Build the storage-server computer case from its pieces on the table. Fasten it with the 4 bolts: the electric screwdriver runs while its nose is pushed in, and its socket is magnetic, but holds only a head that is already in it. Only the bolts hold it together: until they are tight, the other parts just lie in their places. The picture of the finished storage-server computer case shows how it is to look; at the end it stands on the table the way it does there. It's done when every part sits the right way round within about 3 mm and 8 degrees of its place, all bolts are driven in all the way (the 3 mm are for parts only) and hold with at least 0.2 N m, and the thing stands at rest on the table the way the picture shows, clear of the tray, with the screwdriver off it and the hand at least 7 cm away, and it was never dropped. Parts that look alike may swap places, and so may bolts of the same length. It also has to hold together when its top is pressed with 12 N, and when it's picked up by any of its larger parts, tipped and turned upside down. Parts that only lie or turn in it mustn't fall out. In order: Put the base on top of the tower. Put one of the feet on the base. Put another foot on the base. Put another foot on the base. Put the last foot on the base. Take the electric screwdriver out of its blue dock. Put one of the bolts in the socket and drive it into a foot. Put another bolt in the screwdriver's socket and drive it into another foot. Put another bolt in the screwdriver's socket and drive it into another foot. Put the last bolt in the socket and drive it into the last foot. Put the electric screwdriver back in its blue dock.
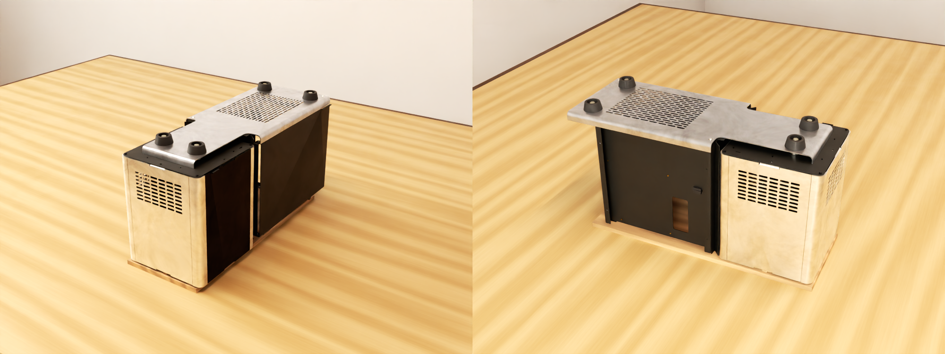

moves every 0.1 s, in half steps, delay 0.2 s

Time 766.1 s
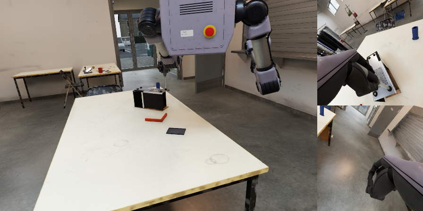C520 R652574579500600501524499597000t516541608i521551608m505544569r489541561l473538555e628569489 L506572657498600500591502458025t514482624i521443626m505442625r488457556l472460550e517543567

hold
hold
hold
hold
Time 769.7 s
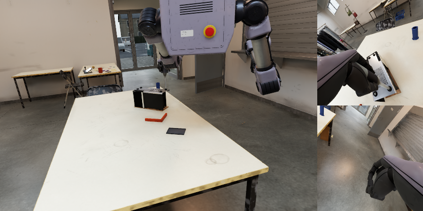C520 R652574579500600501524499597000t516541608i521551608m505544569r489541561l473538555e628569489 L506572657498600500591502458025t515482624i521443626m505442625r488457556l472460550e517543567

hold
hold
hold
hold
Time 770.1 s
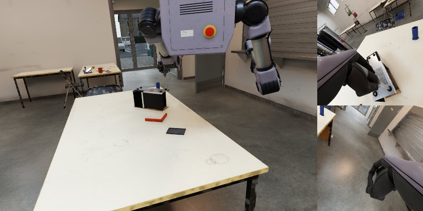C520 R652574579500600501524499597000t516541608i521551608m505544569r489541561l473538555e628569489 L506572657498600500591502458025t515482624i521443626m505442625r488457556l472460550e517543567

hold
hold
hold
hold
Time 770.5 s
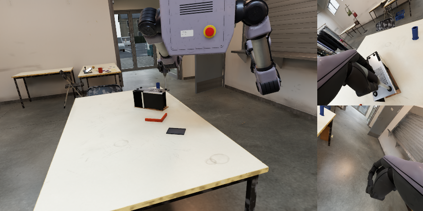C520 R652574579500600501524499597000t516541608i521551608m505544569r489541561l473538555e628569489 L506572657498600500591502458025t515482624i521443626m505442625r488457556l472460550e517543567

hold
hold
hold
hold
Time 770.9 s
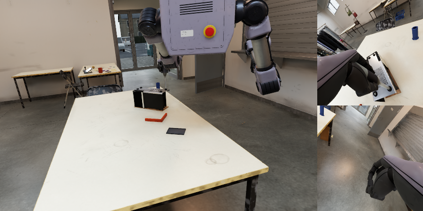C520 R652574579500600501524499597000t516541608i521551608m505544569r489541561l473538555e628569489 L506572657498600500591502458025t515482624i521443626m505442625r488457556l472460550e517543567

hold
L499498503
L500498504
L500500504
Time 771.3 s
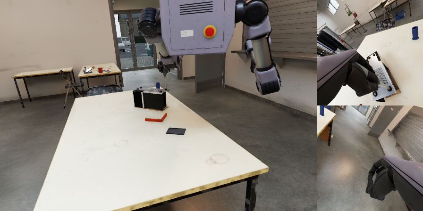C520 R652574579500600501524499597000t516541608i521551608m505544569r489541561l473538555e628569489 L506572657498600500591502458025t515482624i521443626m505442625r488457556l472460550e517543567

L499500503
hold
L499498498
L501498497
